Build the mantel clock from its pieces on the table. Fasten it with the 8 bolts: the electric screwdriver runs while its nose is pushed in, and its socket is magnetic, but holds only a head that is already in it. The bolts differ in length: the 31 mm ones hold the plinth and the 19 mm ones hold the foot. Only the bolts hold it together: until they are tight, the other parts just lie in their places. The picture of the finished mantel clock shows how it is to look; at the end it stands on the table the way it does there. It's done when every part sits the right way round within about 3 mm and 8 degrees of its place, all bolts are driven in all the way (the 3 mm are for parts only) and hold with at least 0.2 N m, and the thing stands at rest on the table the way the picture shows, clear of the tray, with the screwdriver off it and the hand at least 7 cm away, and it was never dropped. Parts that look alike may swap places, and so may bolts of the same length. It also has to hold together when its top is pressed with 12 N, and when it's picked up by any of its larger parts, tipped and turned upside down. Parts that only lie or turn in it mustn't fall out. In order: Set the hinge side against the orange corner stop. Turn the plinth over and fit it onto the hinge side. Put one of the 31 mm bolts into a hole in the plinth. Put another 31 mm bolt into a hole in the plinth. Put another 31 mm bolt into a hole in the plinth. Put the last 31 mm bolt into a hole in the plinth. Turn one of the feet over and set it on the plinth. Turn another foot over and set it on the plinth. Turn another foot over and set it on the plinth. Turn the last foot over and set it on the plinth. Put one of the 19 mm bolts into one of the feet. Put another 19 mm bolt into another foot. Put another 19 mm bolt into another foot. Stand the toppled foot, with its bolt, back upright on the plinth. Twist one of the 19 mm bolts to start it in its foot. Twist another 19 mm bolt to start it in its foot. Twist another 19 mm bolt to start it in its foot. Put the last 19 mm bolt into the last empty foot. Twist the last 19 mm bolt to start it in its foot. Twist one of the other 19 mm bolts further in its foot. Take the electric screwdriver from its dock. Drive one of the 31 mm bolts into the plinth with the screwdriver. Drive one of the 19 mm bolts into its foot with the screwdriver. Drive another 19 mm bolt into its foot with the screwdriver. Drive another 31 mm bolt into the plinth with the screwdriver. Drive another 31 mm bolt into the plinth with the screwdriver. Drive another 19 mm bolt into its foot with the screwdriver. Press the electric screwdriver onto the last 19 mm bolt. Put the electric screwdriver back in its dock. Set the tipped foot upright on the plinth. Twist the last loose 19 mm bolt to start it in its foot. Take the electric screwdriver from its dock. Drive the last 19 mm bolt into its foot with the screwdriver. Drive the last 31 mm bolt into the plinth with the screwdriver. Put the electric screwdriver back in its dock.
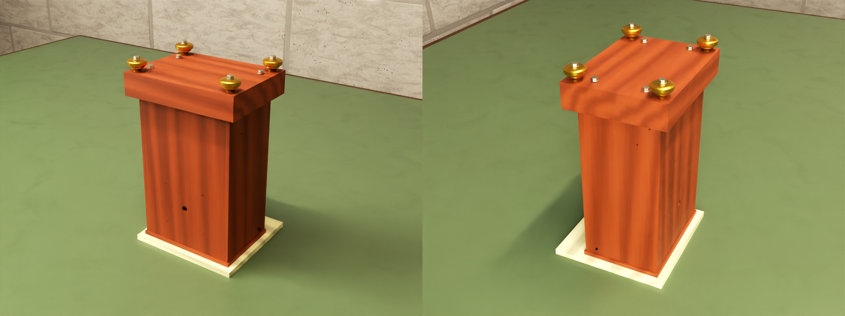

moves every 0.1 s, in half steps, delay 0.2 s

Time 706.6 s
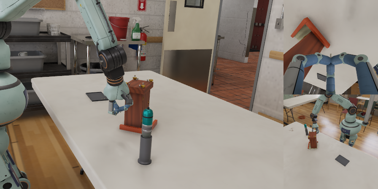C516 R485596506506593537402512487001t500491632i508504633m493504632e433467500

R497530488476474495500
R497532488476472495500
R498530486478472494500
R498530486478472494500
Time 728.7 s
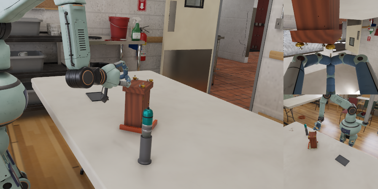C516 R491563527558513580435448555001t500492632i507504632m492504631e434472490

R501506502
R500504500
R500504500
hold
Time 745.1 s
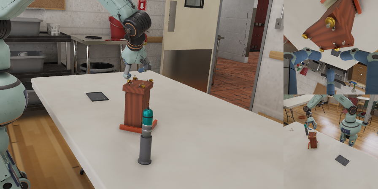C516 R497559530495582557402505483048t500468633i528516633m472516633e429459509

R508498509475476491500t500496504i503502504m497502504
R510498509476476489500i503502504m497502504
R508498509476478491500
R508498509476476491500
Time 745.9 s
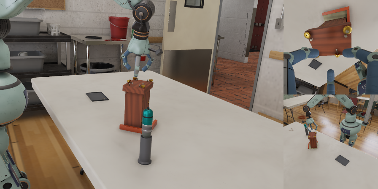C516 R501558533494598521416506446061t500462640i534520641m466520641e428456522

R508502509479478492500
R506500508482480493500
R505506507487486495500
R503520503492492497500
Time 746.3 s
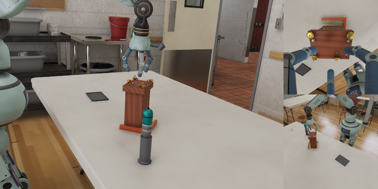C516 R503559535498600504426501433070t500457645i537522645m463522645e427456527

R503524501495496498500
R500514500
hold
hold
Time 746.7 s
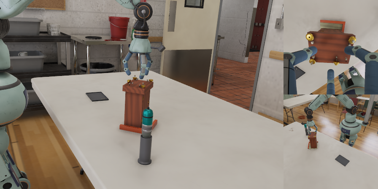C516 R503562535499600500429499430070t500457645i537521645m463522645e428457529

hold
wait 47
R500500500500498500500
R498500501501492502500
R498500501503486501500
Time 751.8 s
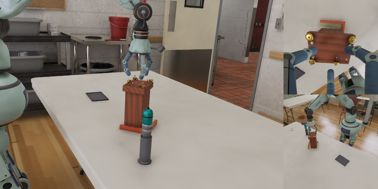C516 R503562535499600500429500429070t500457645i537521645m463522645e428457529

R496500500503482501500
R495500498503476501500t500501500i498499500m502499500
R493502499503470503500t500507499i490494498m510494498
R494502501503466503500t500514497i482490495m518489495
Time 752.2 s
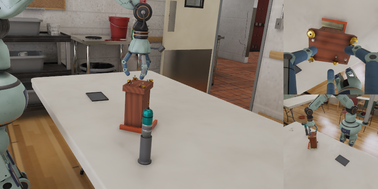C516 R502562535498600502440500420069t500457645i537521645m463521645e427457528

R493502499503466503500t500519494i477486491m524486491
R493502499503466503500t500513495i484491493m516491493
R493502499503466503500t500515492i483490489m517490489
R493500499505466502500t500489500i514508497m486508497
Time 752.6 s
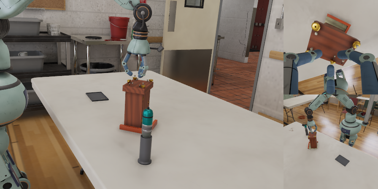C516 R501563535496600504462502407024t500475640i516509638m485509638e428457528

R493500499505466502500t500485499i519511502m481511502
R492502497505466502500t500488498i518510501m482511501
R492502497505466502500t500496496m492505499
R493500499505466502500t500501497
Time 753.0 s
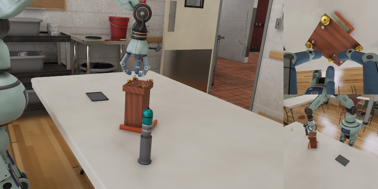C516 R499563535493600506488505401049t500466638i527516636m473516637e428457527

R492502501507466501500t500500498
R492502501507466501500t500501499i499500500m501500500
R493502499506466499500t500505497i493497498m506496498
R493502499506466499500t500510495i487493494m513492494
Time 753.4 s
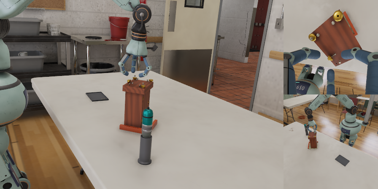C516 R497563535490599508515510402051t500467635i529516635m471517635e428457526

R491502499507466501500t500514493i482490490m518489490
R491502499507466501500t500511494i487492490m514492490
R493502499506466499500t500497503i505503503m495503503
R493502499508468499500t500496505i508504507m492505507
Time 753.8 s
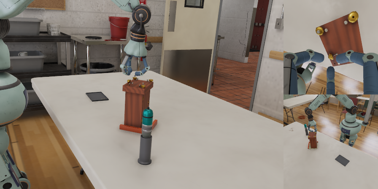C516 R495564535488599511540515409017t500480628i513508626m487507626e428457525

R493502499508468499500m492505507
R493500499506470499500
R496502500506474499500
R496504500506478499500
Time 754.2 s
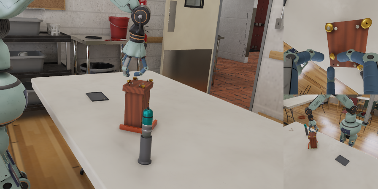C516 R493564534486598513561519423032t500476633i521512633m480512632e428457525

R496510500504484500500
R497510499503490501500
hold
R500502500500498500500
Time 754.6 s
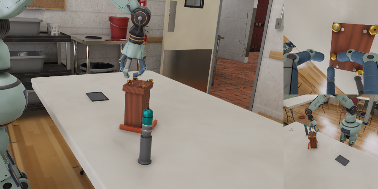C516 R493565534484598514570522432032t500476633i521512633m480512633e429458524

hold
hold
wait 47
R500500500498490496500
R500502500497478493500
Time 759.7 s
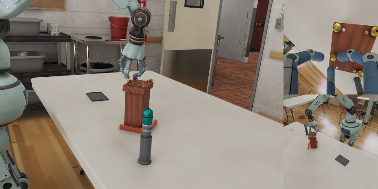C516 R493566534484598514571522433032t500476633i521512633m480512633e429458524

R502502499499470492500
R502502499499470492500
R502502499497470493500
R500502500497470493500
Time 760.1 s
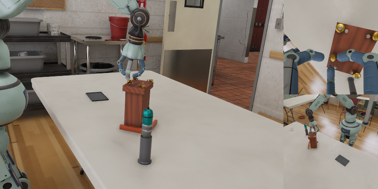C516 R493566534487599511582517446032t500476633i521512633m480512633e428457525

R500502500496470491500
R502502499496470491500
R500502500497470493500
R502502499497470493500
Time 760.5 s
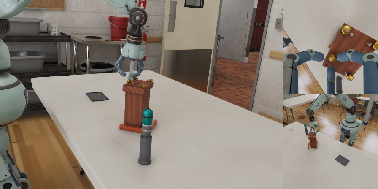C516 R493567534491599505594510466032t500476633i521512633m480512633e426455527

R502502499499470492500
R500502500497470493500
R500504500497474493500
R500508500498480494500
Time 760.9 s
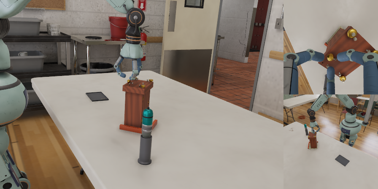C516 R493567534496600502599504489032t500476633i521512633m480512633e425454528

R500510500498488496500
R502510499
R500510500
R500510500
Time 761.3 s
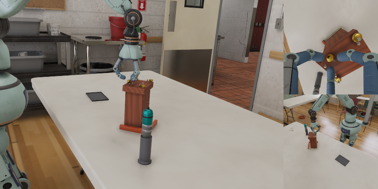C516 R494569533500600500600500501032t500476633i521512633m480512633e425454528

R500512500
R500512500
R500508500
R500504500
